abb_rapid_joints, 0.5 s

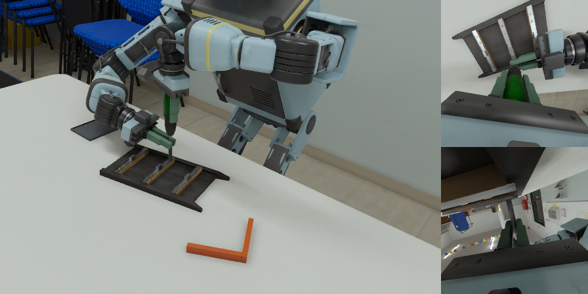R joints 76 32 -63 95 -55 51 -76, 452 27 835, -22 96 -20, -98 -22 1, 10. L joints 132 19 -95 104 100 -86 64, 454 30 921, -1 0 -100, -33 -94 0, 31. Torso joints 352. Base. Camera 1242 784 1461, -70 -51 -50, -63 77 8
T_ROB_R: MoveAbsJ [75.6,31.5,-62.7,95.1,-54.8,50.8,-76.5], vmax, fine, tool0;
T_ROB_R: g_MoveTo 9.7;
T_ROB_L: MoveAbsJ [132.2,18.9,-95.0,103.6,100.4,-86.2,64.4], vmax, fine, tool0;
T_ROB_L: g_MoveTo 30.9;
Set_torso [352.1];
Set_base [0.0,0.0,0.0];

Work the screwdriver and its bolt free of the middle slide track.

T_ROB_R: MoveAbsJ [82.8,20.8,-63.8,75.3,-48.9,77.4,-87.6], vmax, fine, tool0;
T_ROB_R: g_MoveTo 0.0;
T_ROB_L: MoveAbsJ [132.3,19.2,-94.8,103.9,100.1,-86.0,64.5], vmax, fine, tool0;
T_ROB_L: g_MoveTo 0.0;
Set_base [0.0,0.1,0.0];
